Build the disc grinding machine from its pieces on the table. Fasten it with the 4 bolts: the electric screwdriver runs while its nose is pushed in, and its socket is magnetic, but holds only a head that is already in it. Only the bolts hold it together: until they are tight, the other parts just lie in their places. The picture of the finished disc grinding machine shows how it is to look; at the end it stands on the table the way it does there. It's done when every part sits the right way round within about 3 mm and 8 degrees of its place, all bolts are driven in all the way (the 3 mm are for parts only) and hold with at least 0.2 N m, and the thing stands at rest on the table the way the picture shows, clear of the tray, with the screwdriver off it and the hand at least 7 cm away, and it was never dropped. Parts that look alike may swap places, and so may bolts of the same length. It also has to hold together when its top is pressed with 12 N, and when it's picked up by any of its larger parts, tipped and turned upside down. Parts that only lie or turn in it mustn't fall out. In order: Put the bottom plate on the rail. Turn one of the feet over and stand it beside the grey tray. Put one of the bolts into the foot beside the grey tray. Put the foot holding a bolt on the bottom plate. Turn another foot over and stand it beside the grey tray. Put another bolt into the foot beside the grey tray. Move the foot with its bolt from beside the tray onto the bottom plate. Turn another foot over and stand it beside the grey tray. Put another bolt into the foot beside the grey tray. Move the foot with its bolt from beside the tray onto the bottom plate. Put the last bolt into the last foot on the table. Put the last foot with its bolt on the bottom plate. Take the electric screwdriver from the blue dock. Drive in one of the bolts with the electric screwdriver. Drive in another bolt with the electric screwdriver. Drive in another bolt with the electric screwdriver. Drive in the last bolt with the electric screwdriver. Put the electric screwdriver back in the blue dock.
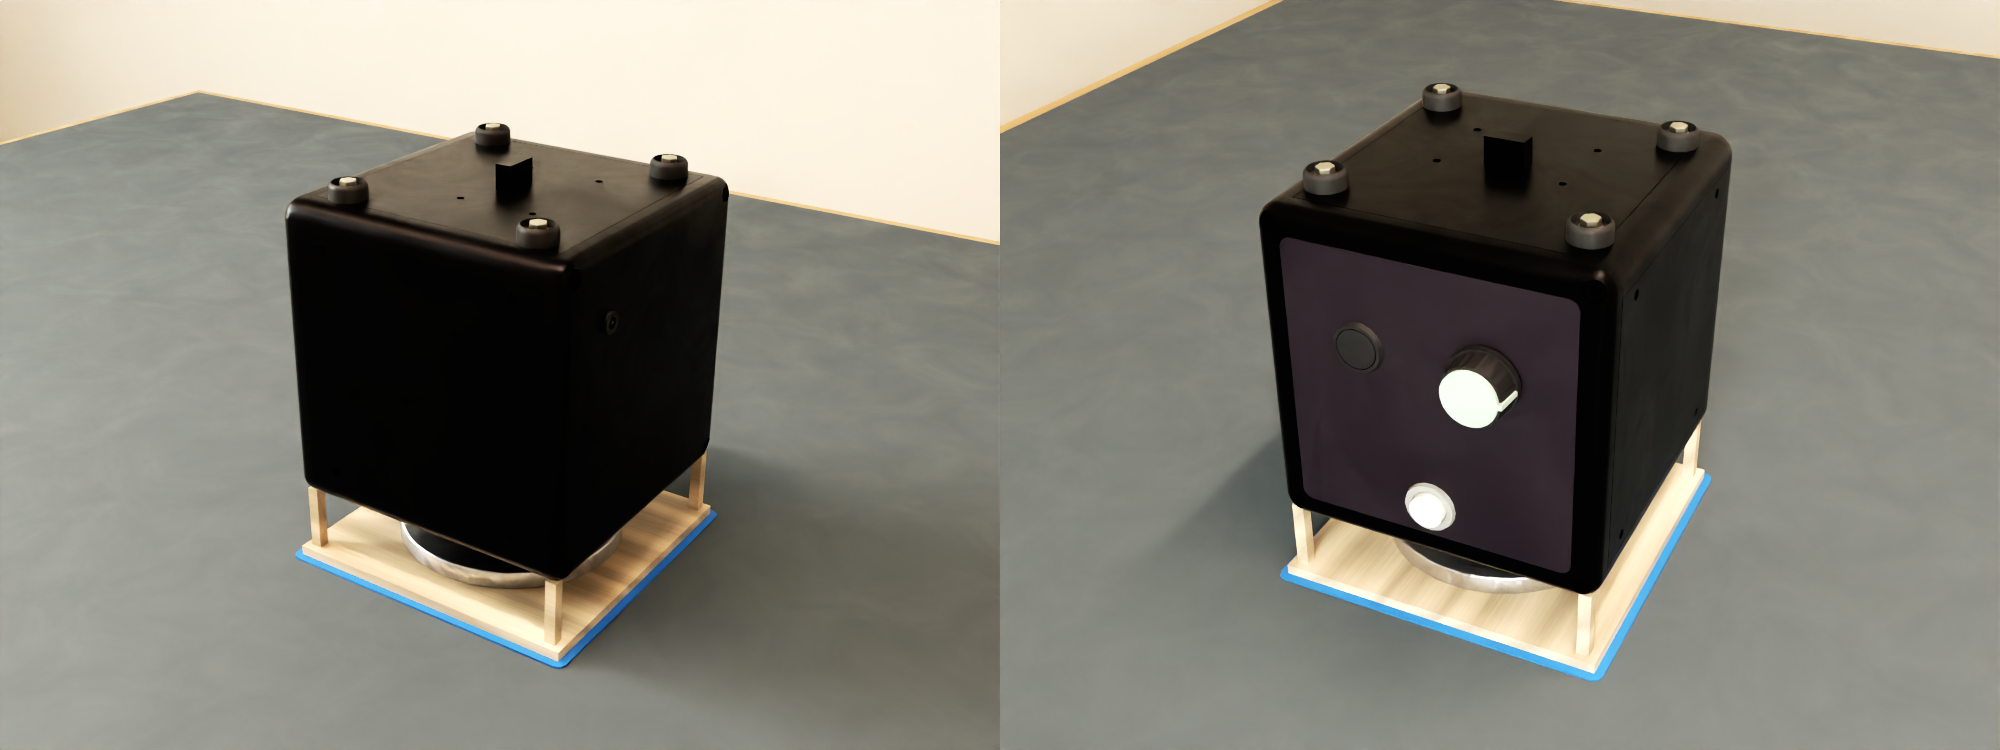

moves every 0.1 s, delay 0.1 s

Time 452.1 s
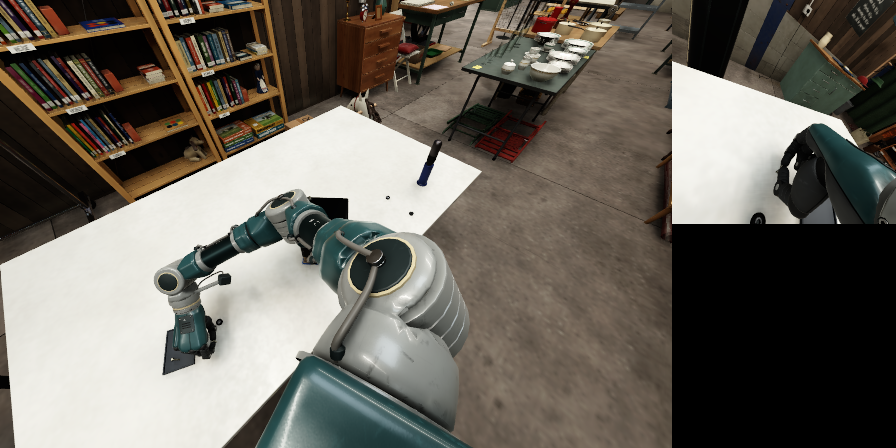C552 R417671283506600492518492402000t518537606i519553608m506544568r490541561l478540555e478596333 E436552

R496500508502515489500
R496500508501515488500m500500501
R496499508500516488500
R496500509499516489500r500500501
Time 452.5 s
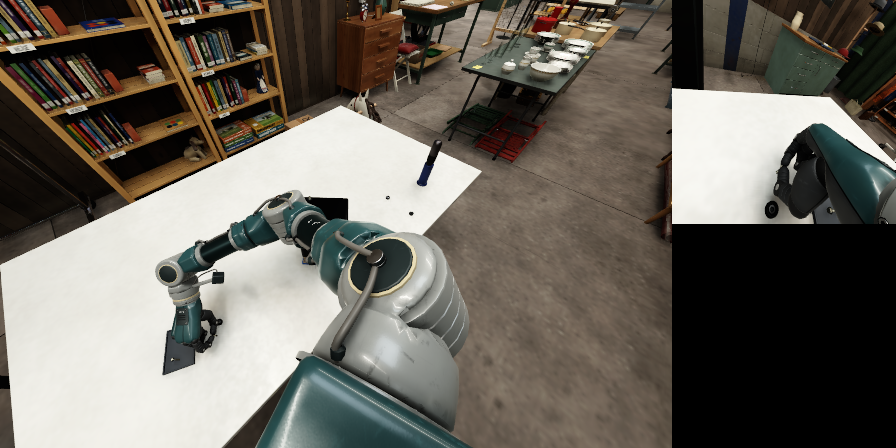C552 R416671287521597491494492401000t518537606i519554608m506544569r490541561l479540555e477595332 E436552

R497501509499515489500t500501500
R497500509498515489500
R497500509497516489500e496500498
R497501510497516489500
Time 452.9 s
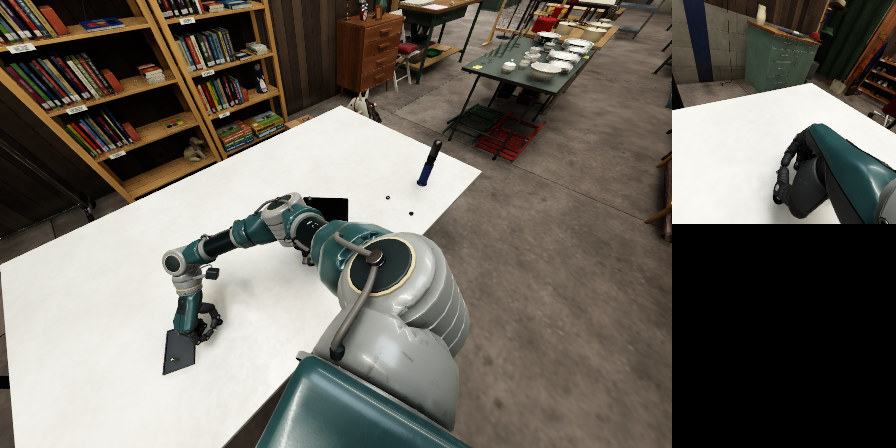C552 R415671291534592482470493405000t518537606i519553608m506544569r490541562l479540556e476596331 E436552

R497501511496515489500t500502499
R498501510495515489500
R498501510495516490500
R499501509494515491500
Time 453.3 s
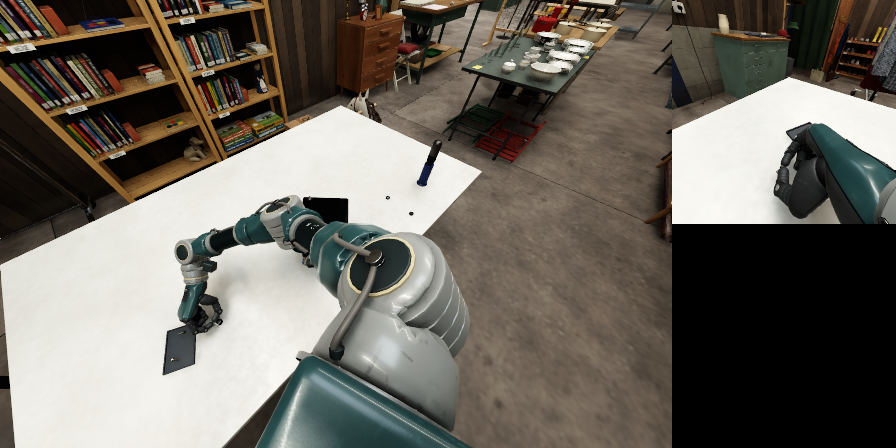C552 R414671295543584467448493415000t517537606i519553608m506544569r490541562l479540556e475597330 E436552

R500502509494514491500
R500503506495512493500i500499499
R500503503496509495500
R500502501498506497500
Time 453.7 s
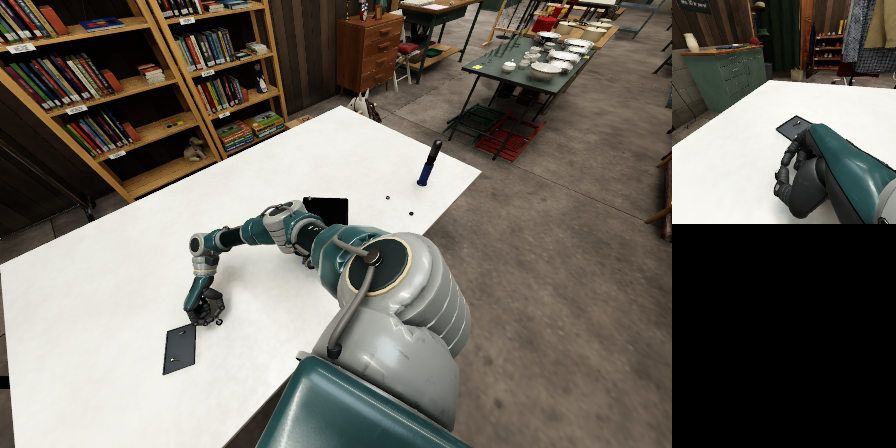C552 R413672298544576452432494427000t517537606i519554608m506544569r490541562l479540556e476599328 E436552

hold
hold
R501499499
hold
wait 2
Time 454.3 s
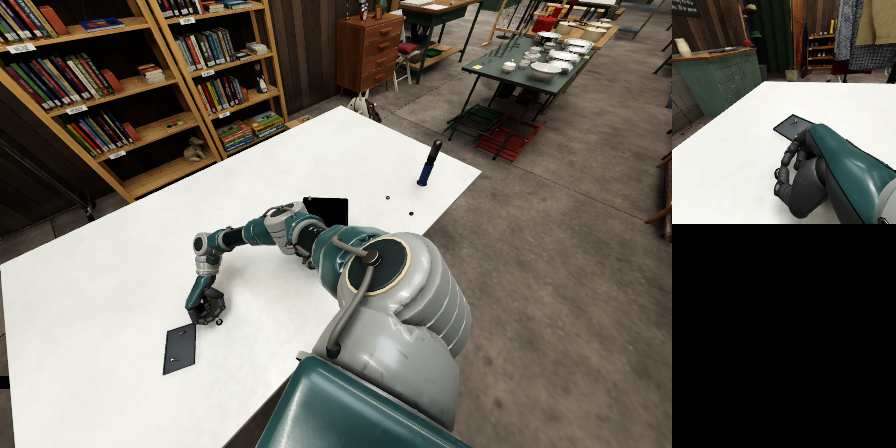C552 R413673299544575450429494430000t517537606i519554608m506544569r490541562l479540556e477600328 E436552

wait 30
R500502498
R499504497
R499504497
R499503498
R500502498
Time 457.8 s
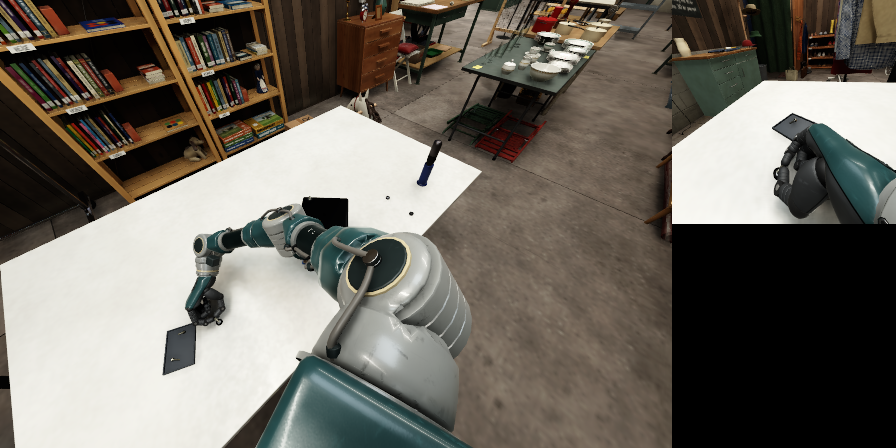C552 R413674298544574450429494430000t517537606i519554608m506544569r490541562l479540556e476601327 E436552

R500502499
R500501500500500500500
R500500500
R499500500
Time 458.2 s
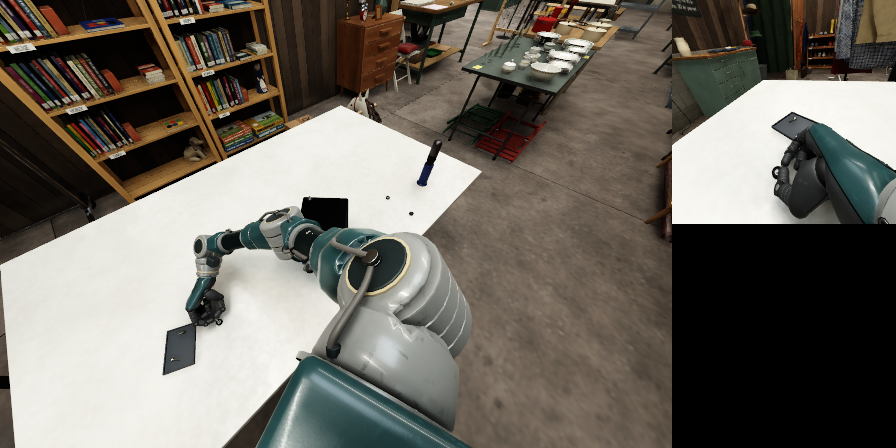C552 R412675298544574450429494430000t517537606i519554608m506544569r490541562l479540556e475601325 E436552

R499500500501500501500
R500499499504500504500
R502498499507500507500
R504497498510501510500e525492524
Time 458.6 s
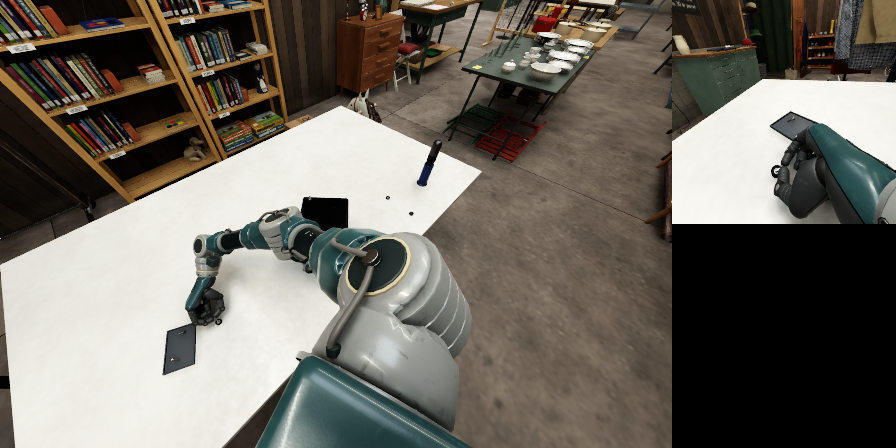C552 R412675299542576451429494430000t517538606i519554608m506544569r490541562l479540556e475601326 E436552

R504497496513502513500
R504497496514501514500
R503498496513501513500
R503498496513501513500
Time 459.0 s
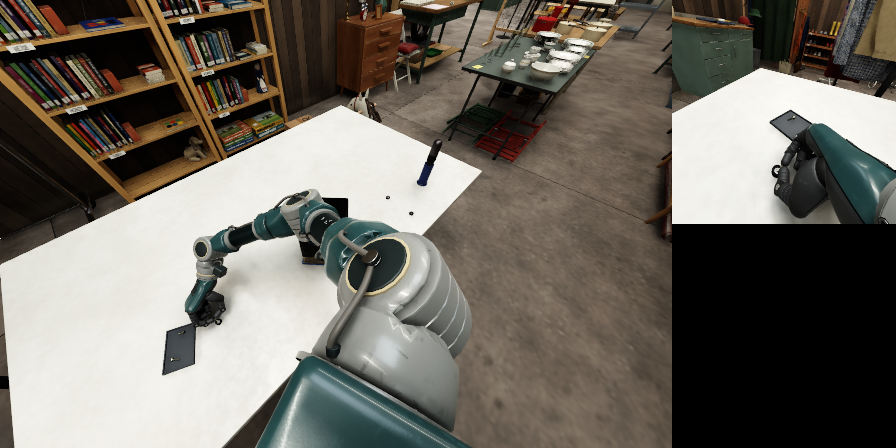C552 R412675298527590465429494430000t517538606i519554608m506544569r490541562l479540556e487597336 E436552

R503498495512501513500
R503498496510501511500
R503499497507501508500e509493507
R502499498505501505500
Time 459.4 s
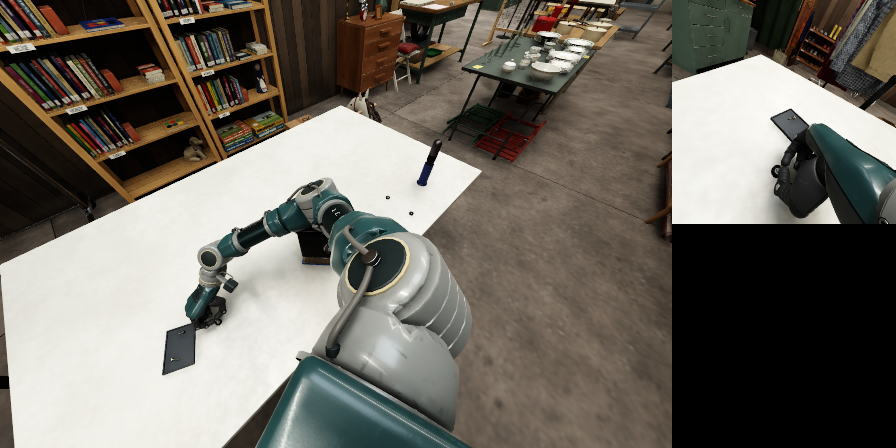C552 R412674298510598481429494430000t517538606i519554608m506544569r490541562l479540556e494594341 E436552

R501500498503500503500
R500500498
hold
hold
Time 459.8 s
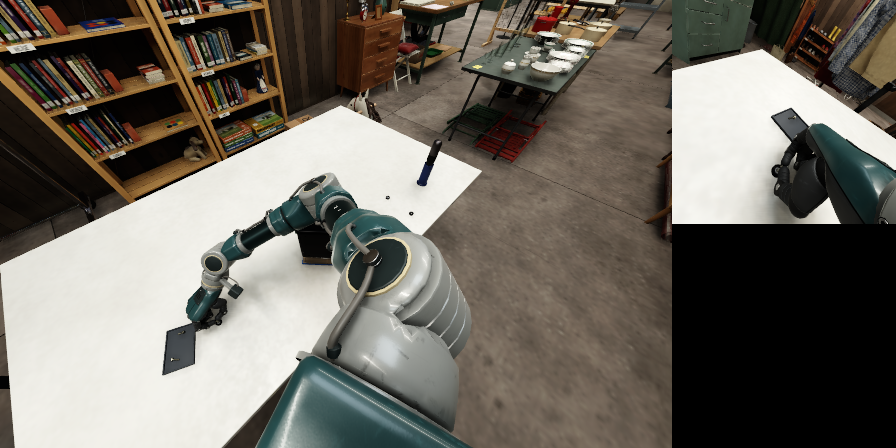C552 R413675298505599486429494430000t517538606i519554608m506544569r490541562l479540556e496592343 E436552

hold
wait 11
Rt500501500i500499500
Rt500499500i500501500
hold
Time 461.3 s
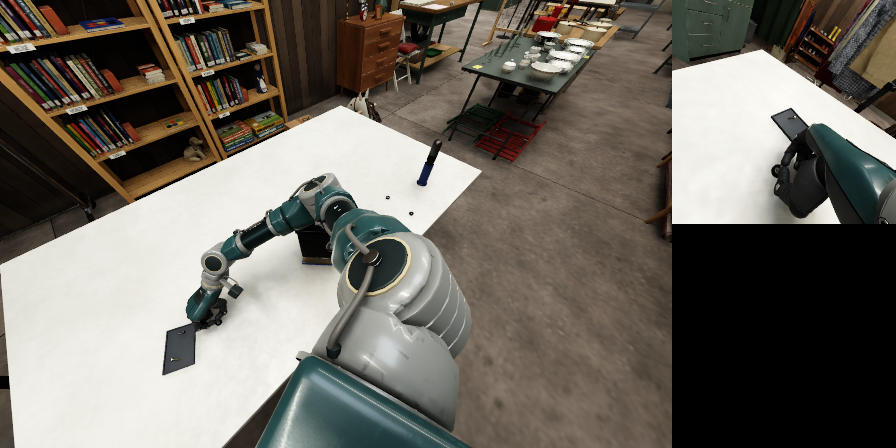C552 R412675298505599486429494430000t517538606i519554608m506544569r490541562l479540556e496593343 E436552

Rt500498500i500502500
Rt500497500i500503500
Rt500496500i499505500
Rt500491501i499510500m500500502r500500502l500500502
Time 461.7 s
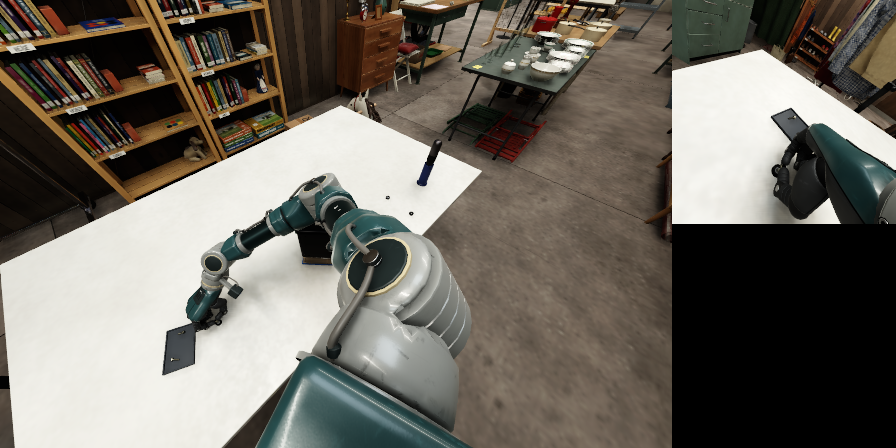C552 R412675298505599486429494430000t517536606i519556608m506544569r490541562l479540556e496593343 E436552

Ri499509500l500499502
Rm500500502r500500502l500499503
Rm500500503r500500502l500500502
Rm500500503r500500502l500500502
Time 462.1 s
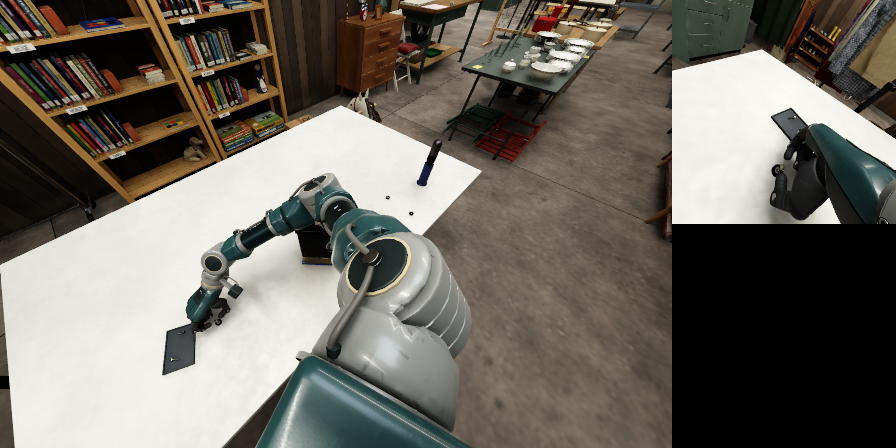C552 R412675298505599486429494430012t517528607i518566608m506544571r490541564l479539558e496593343 E436552

hold
R501501499
R502504498501500499500m500500501
R502504497
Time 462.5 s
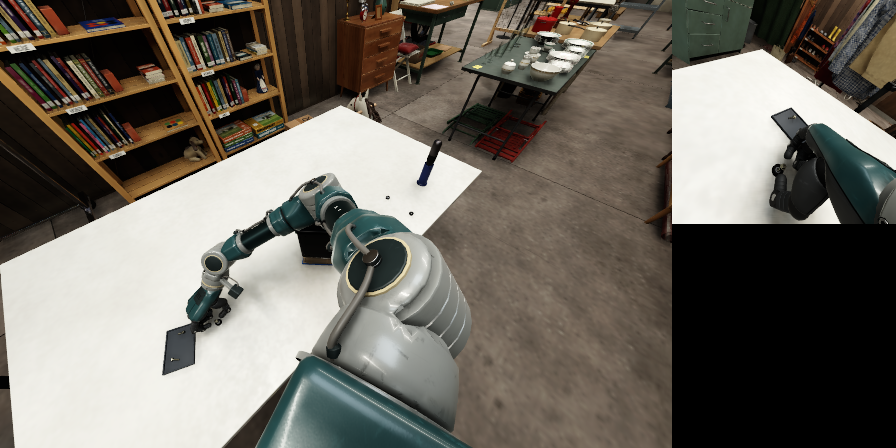C552 R413675298505599486429494430013t517527607i518566608m506544574r490541566l479539560e496593343 E436552

R502503497
hold
hold
hold
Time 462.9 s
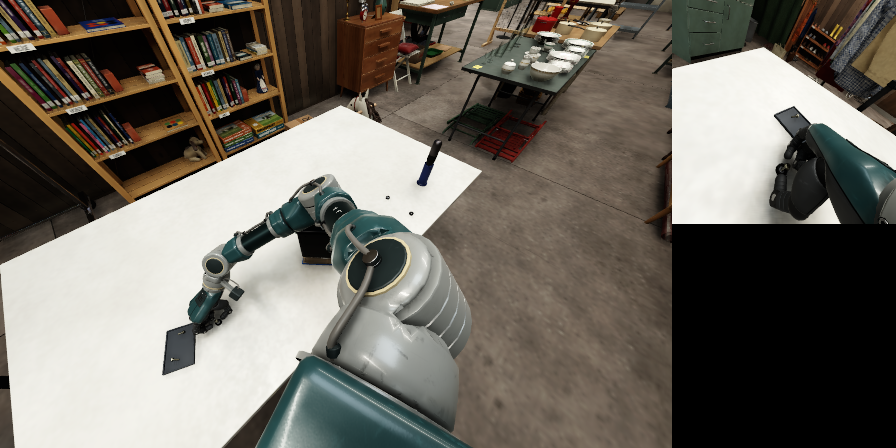C552 R413676297506599487429495429013t517527607i518566608m506544574r490541566l479539560e495593342 E436552

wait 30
Re506510496
Re511519492
Re512523489
Re511522487
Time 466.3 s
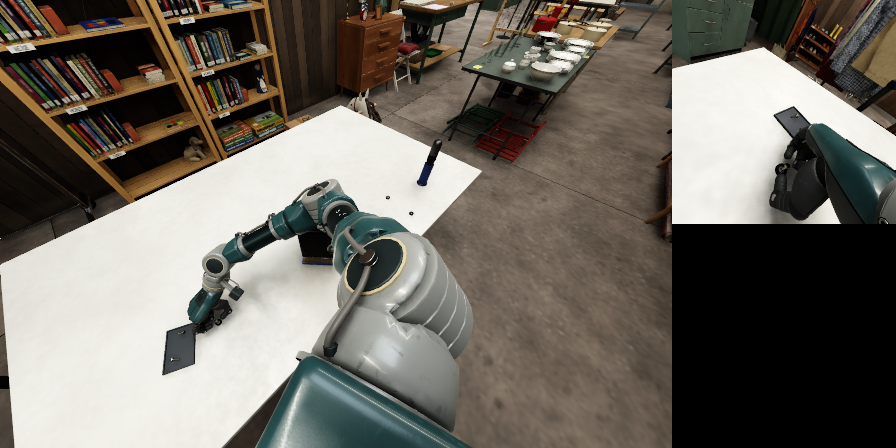C552 R413676297506599487429495429013t517527607i518566608m506544574r490541566l479539560e498597341 E436552

Re511523486
Re510523484
Re509523483
Re507522481
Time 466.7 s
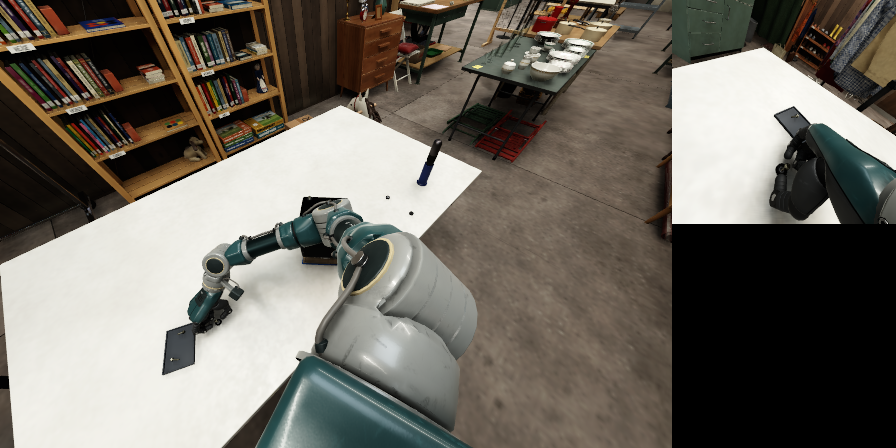C552 R413676297506599487429495429013t517527607i518566608m506544574r490541566l479539560e502606335 E436552

Re506522479
Re505522477
Re504522476
Re502521474
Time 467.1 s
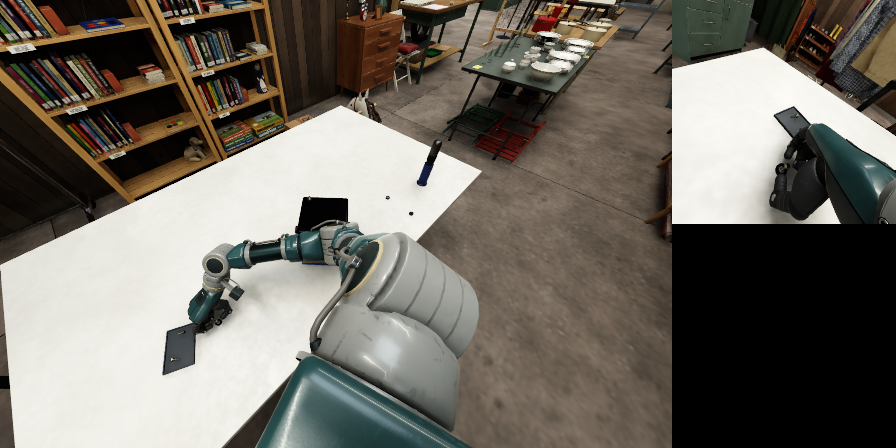C552 R413676297506599486429495430013t517527607i518566608m506544574r490541566l479539560e505616326 E436552

Re500520472
Re498517474
hold
hold
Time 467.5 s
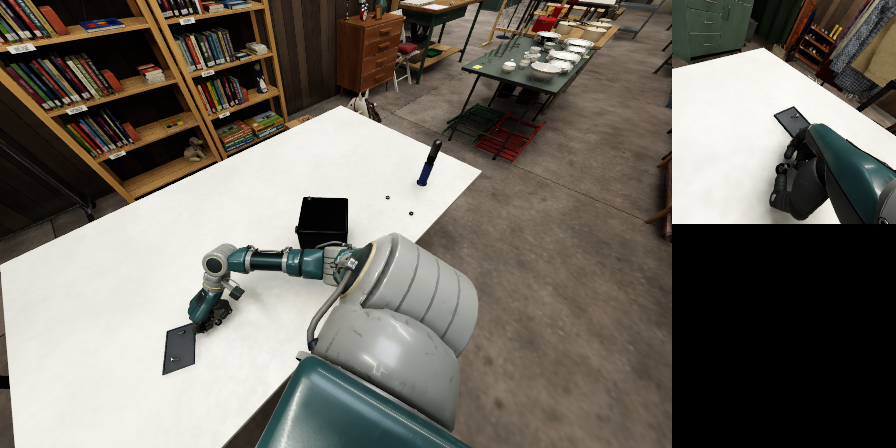C552 R413676297506599486429494430013t517527607i518566608m506544574r490541566l479539560e506624315 E436552

hold
hold
hold
hold
hold
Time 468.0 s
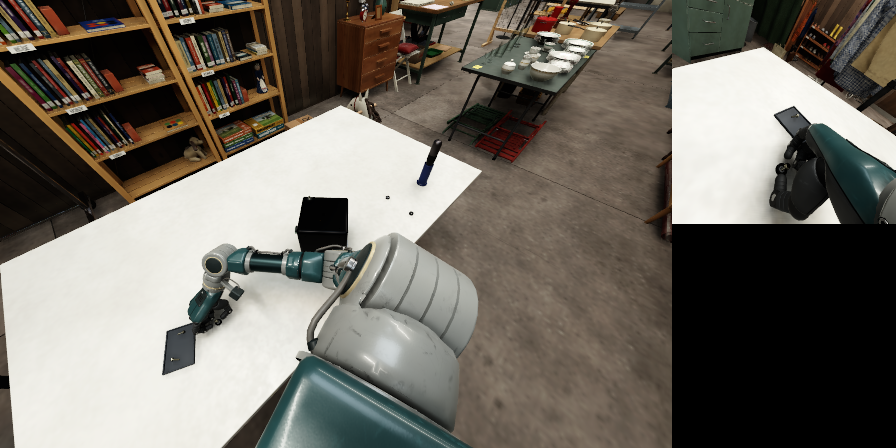C552 R413676298506599487429495429013t517527607i518566608m506544574r490541566l479539560e506625314 E436552

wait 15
R500502498
R500504498
R500505498
R501504499
hold
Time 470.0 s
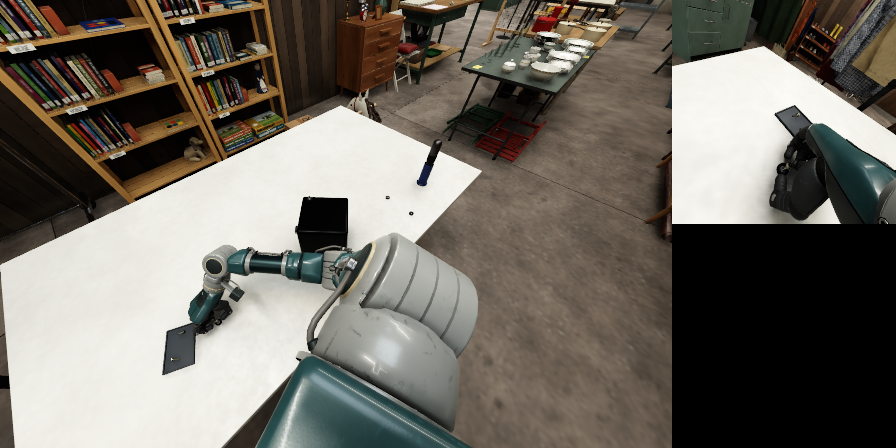C552 R413677297506599487429495430013t517527607i518566608m506544574r490541566l479539560e505625314 E436552

hold
Rt500502500i500497500
Rt500505500i500494500
hold
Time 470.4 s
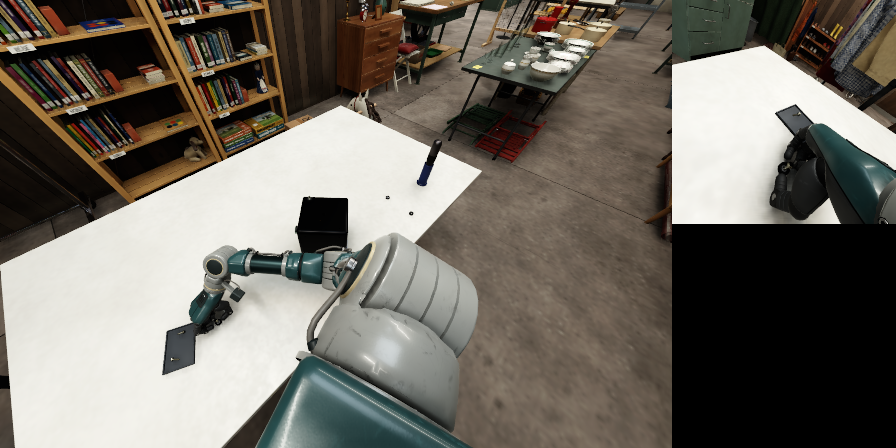C552 R413678297506599487429495430011t517528606i518565608m506544574r490541566l479539560e505625314 E436552

Ri501494499
Rt500502500i501494499
Rt500498500i500498499
Rm500500498r500500499l500500499
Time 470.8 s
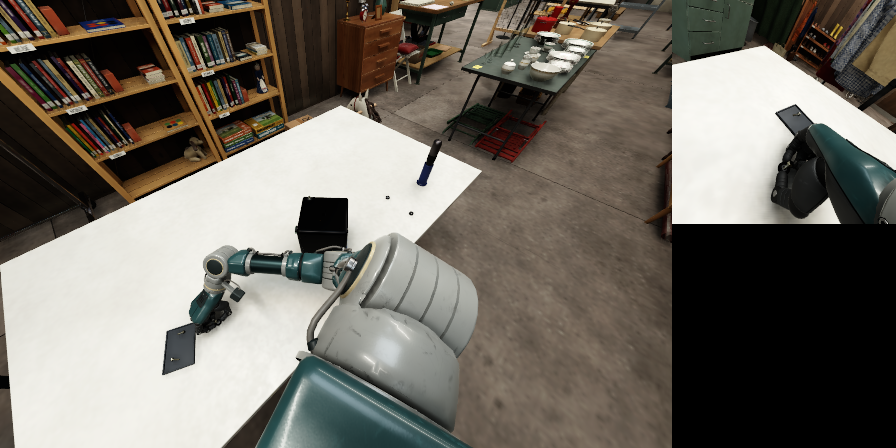C552 R413678297506599487429495430005t517531607i518560608m506544574r490541566l479539560e505625314 E436552

Rt500499499i500500499m500500497r500500498l500500498
Rt500502499i500498499
Ri500498500r500500498
Rm500500499l501500499
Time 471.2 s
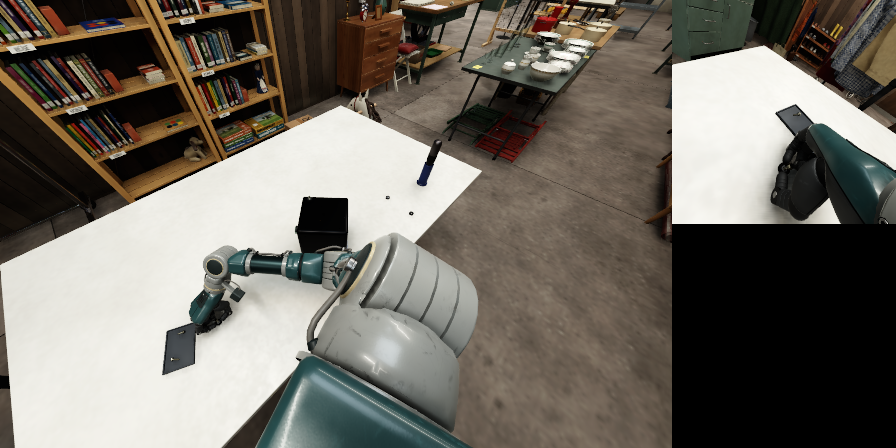C552 R413678297506599487429495430006t517531606i518560608m506544572r490541564l478539558e505625314 E436552

Rt500501500
hold
R500497498
R500493498
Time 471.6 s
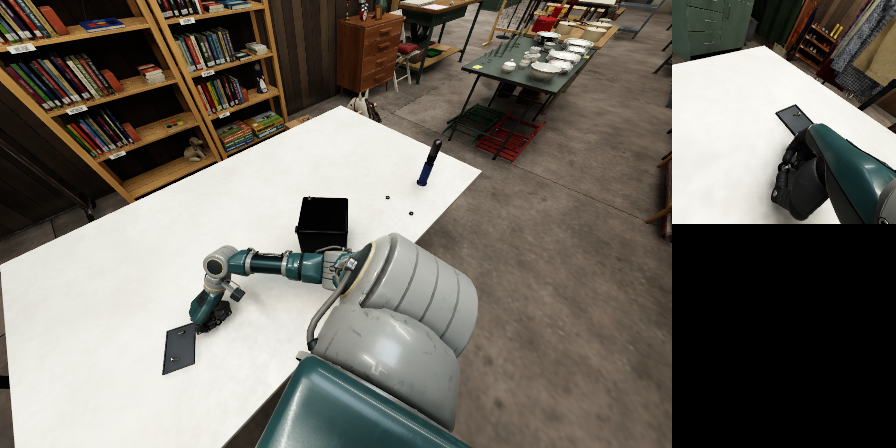C552 R413678297506599487429495430005t517531606i518560608m506544571r490541563l479539557e505625314 E436552

R500490499
R501490500
R501492499
R500495498
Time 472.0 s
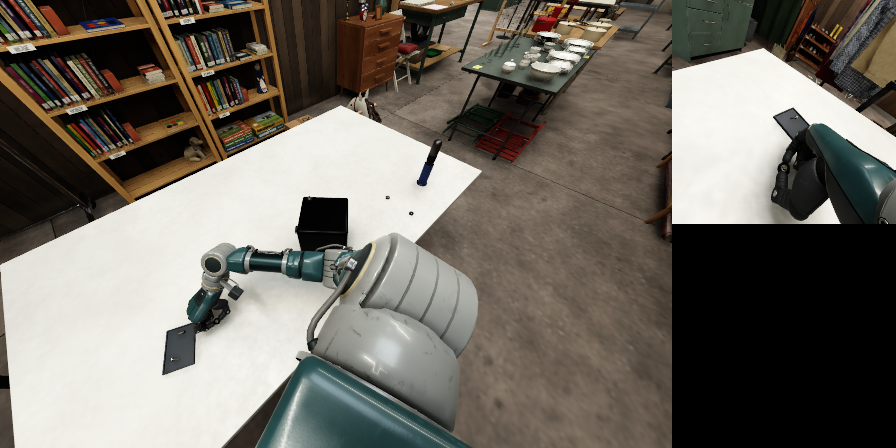C552 R413675297506599487429495430005t517531607i518560609m506544571r490541563l479539557e506624315 E436552

hold
R500499499
hold
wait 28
Rt501500499
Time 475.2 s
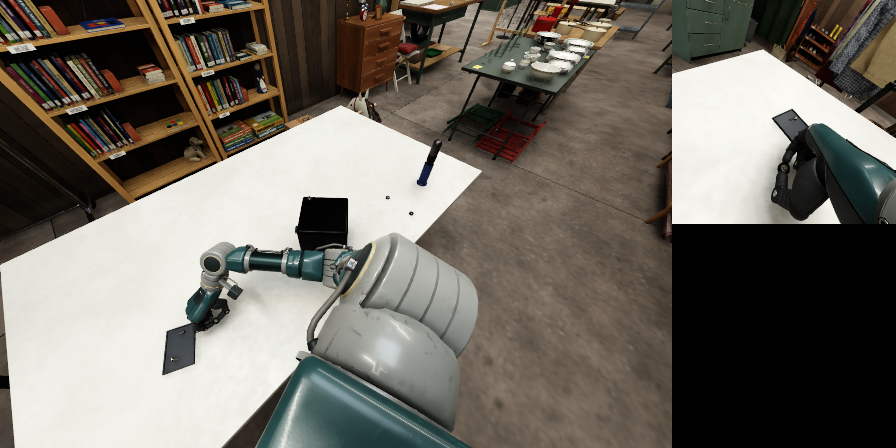C552 R413674297506599487429495430005t517531607i518560609m506544571r490541563l479539557e506624315 E436552

hold
R501499499
R505493502500501500500
R511487505500502500500
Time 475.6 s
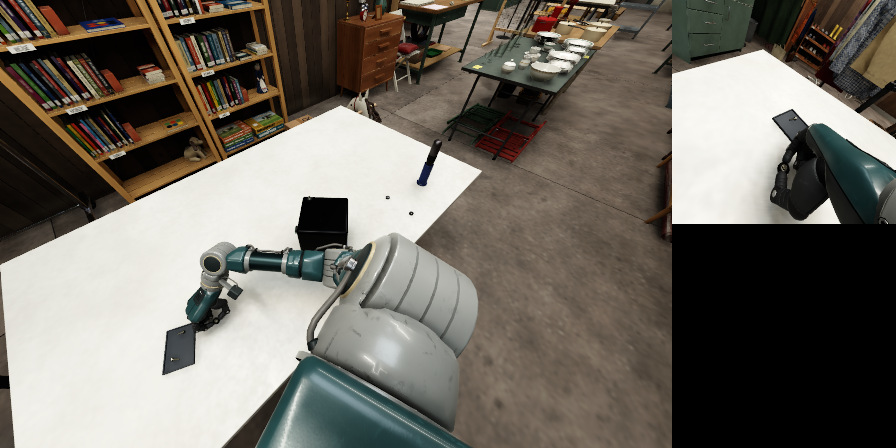C552 R413674297506599487429495430006t518531606i518559608m506544571r490541563l479539557e506624315 E436552

R515483507500502500500
R517483508500502500500
R517483509500503500500
R518483509t499501500e518497506
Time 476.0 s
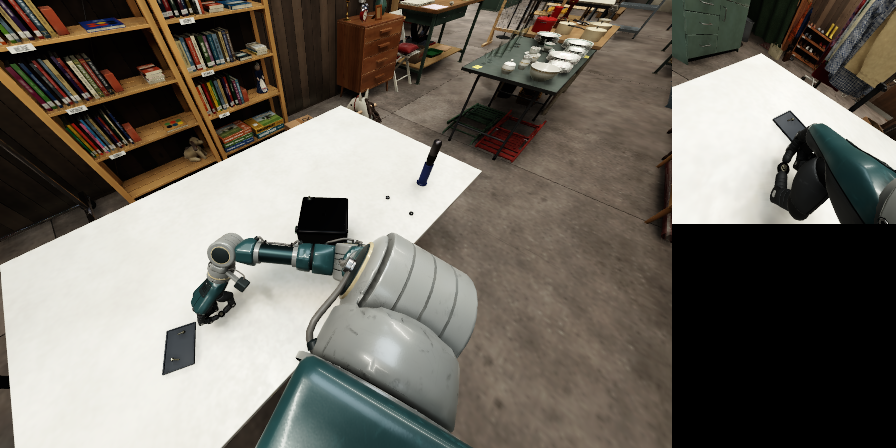C552 R419667301505599487427495432006t518531606i518559608m506544571r490541563l479539557e512623318 E436552

R518483509500502499500
R518484509500503499500
R518484509500503500500
R518484509500502500500t500501499
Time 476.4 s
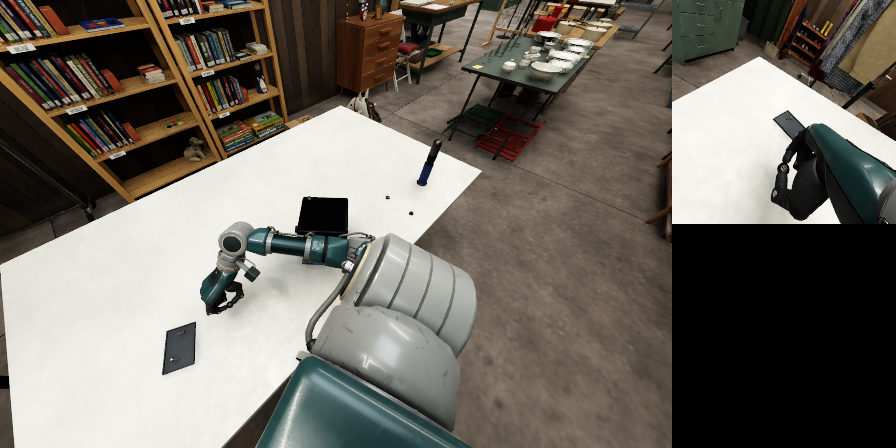C552 R426660305505599486424495435006t518531607i518559608m506544571r490541563l479539557e520621321 E436552

R518483509500502500500
R518483509500502500500
R518484509500502500500
R517484510500503499500
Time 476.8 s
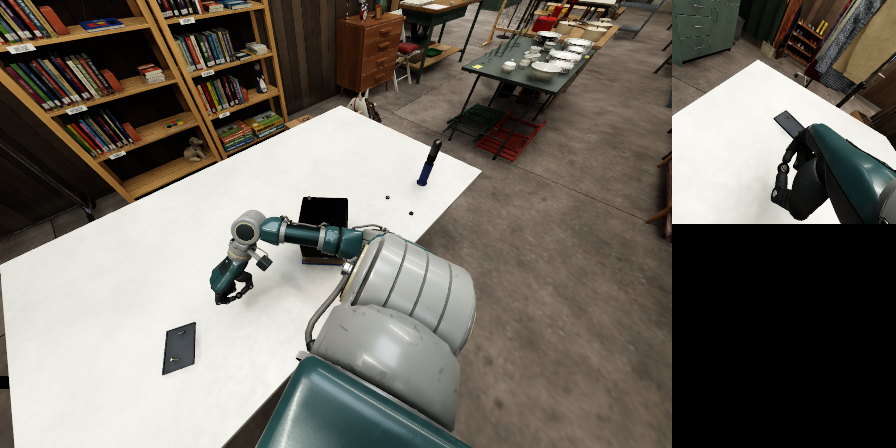C552 R434653309504599486422495437005t518531606i518559608m506544571r490541563l479539557e528618324 E436552

R517484510500503499500
R518483509500502500500
R518483509500502500500
R518484509500502500500
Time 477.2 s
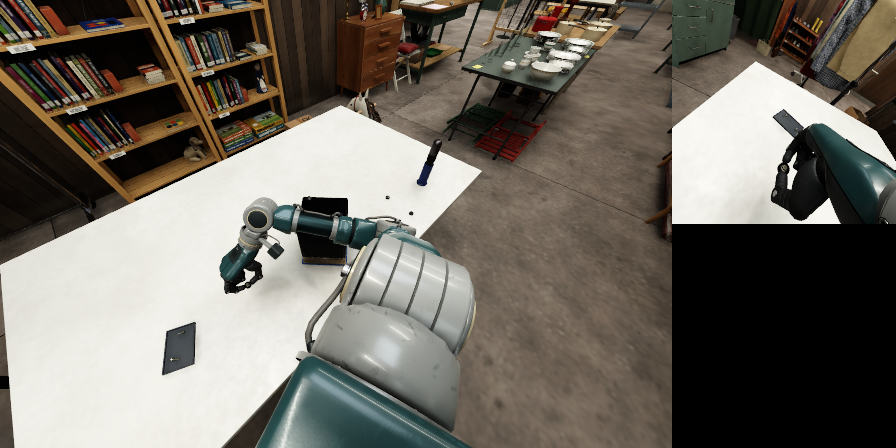C552 R442646314504599486420495441005t518531606i518559608m506544571r490541563l479539557e536613327 E436552

R518484509500502500500
R518484509500503500500
R518484509500503499500
R519485509500502499500
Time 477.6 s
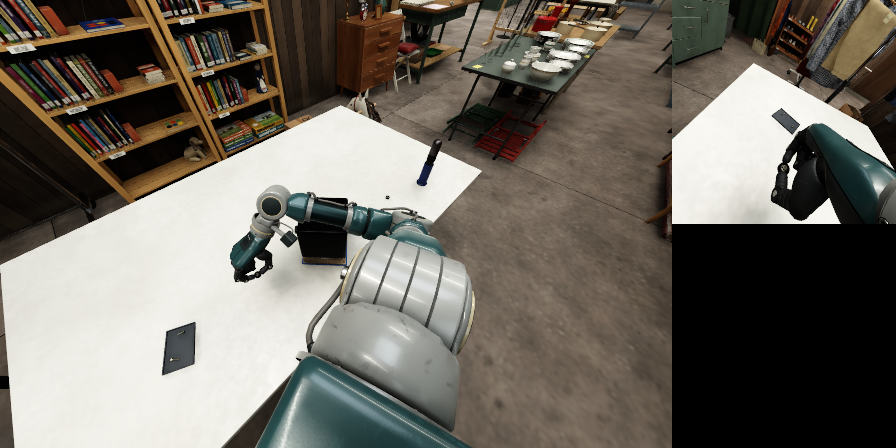C552 R449639318503599486417494444005t518531606i518559608m506544571r490541563l479539557e544608329 E436552

R519485510500502500500
R520485510500503500500
R520486510
R520486510500502499500
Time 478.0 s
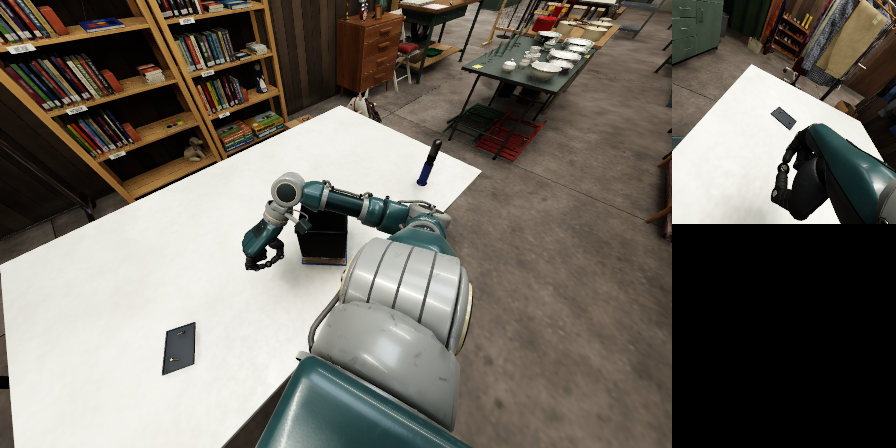C552 R457633323503599485415494447005t518531606i518559608m506544571r490541563l479539557e552603330 E436552

R520487511500503500500
R520488511500503500500
R521489510500502500500
R521489511500502499500
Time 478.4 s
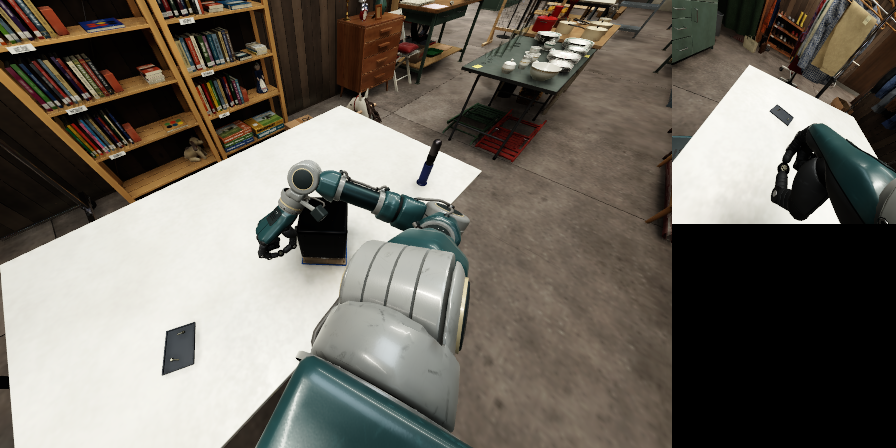C552 R466628328502599485413494450005t518531606i518559608m506544571r490541563l479539557e559600328 E436552

R521491511500503499500
R521492511
R521494511500502500500
R522496512500503499500
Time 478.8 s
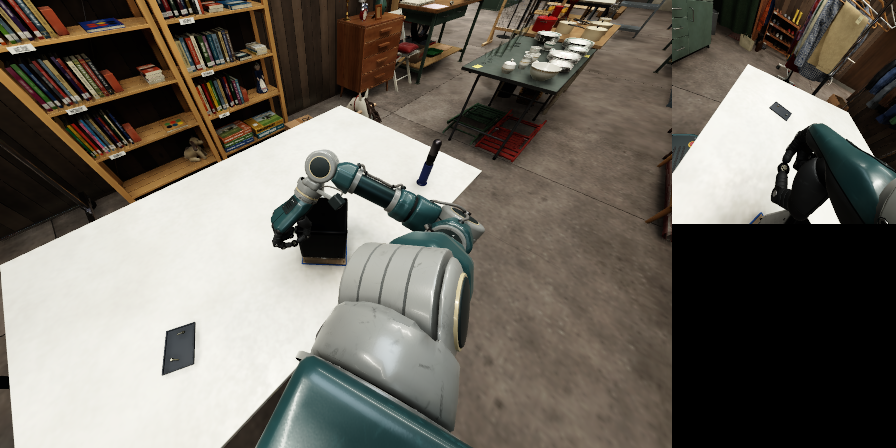C552 R475624333502599485412494453005t518531606i518559608m506544571r490541563l479539557e564599323 E436552

R522497512500503499500
R522498512500502500500
R522499512501502500500
R522500512501502499500
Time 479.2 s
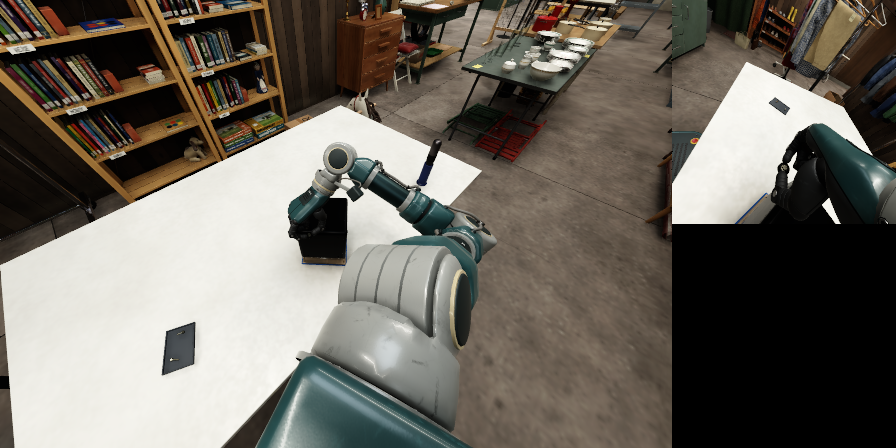C552 R484623339501599485410494457005t518531606i518559608m506544571r490541563l479539557e569600318 E436552

R522500512500502499500
R522500512500503500500
R522499512500503500500
R522500511500502499500
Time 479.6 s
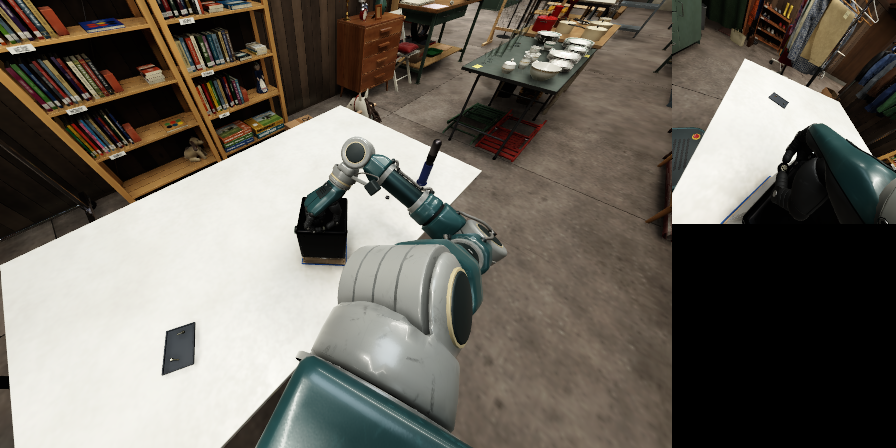C552 R494623344500599485408494461005t518531606i518559608m506544571r490541563l479539557e572601314 E436552

R521502511500502499500
R518505511500503500500
R512508507
R505510502501501499500
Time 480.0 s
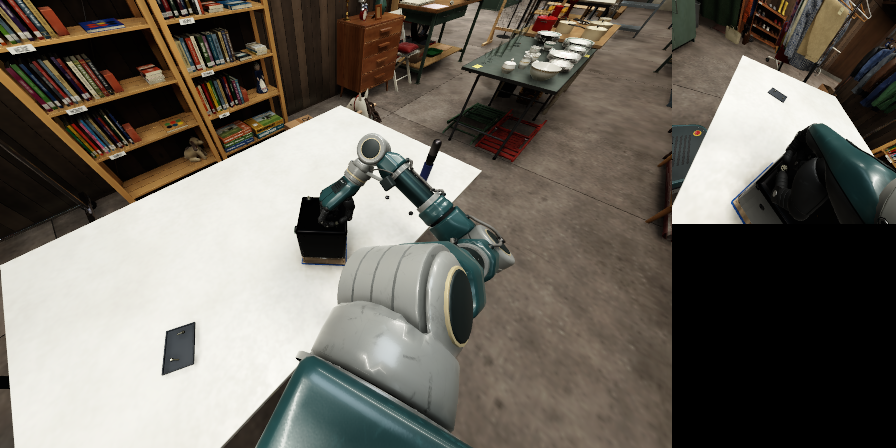C552 R502624349500599485407494464005t518531606i518559608m506544571r490541563l479539557e574601310 E436552

R500507499501501499500
hold
R499499499500500500500
hold
hold
